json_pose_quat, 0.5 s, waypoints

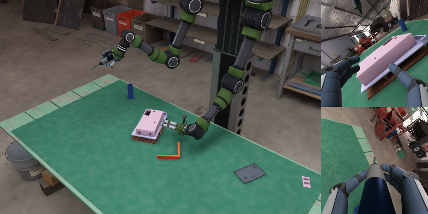R 551 -535 395, 35 -76 -55, -33 -65 69, 26, tips 0 -22 145, 12 21 146, -12 21 146. L 493 -71 96, 27 -96 -3, -72 -18 -67, 65, tips 0 41 145, 12 -41 147, -12 -40 146. Base. Camera 1633 961 1231, -61 -57 -55, -68 73 -1
{"right": {"position": [0.551, -0.535, 0.395], "rotation": [0.413, 0.876, -0.078, 0.237], "gripper": 0.026, "thumb": [0.000, -0.022, 0.145], "index": [0.012, 0.021, 0.146], "middle": [-0.012, 0.021, 0.146]}, "left": {"position": [0.493, -0.071, 0.096], "rotation": [0.193, 0.377, -0.611, 0.669], "gripper": 0.065, "thumb": [0.000, 0.041, 0.145], "index": [0.012, -0.041, 0.147], "middle": [-0.012, -0.040, 0.146]}, "base": [0.000, 0.000, 0.000]}

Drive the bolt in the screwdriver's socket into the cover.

{"right": {"position": [0.603, -0.479, 0.396], "rotation": [0.470, 0.802, 0.234, 0.287], "gripper": 0.011, "thumb": [0.000, -0.002, 0.137], "index": [0.012, 0.005, 0.140], "middle": [-0.012, 0.004, 0.139]}, "left": {"thumb": [0.000, 0.042, 0.145], "index": [0.012, -0.040, 0.146]}}
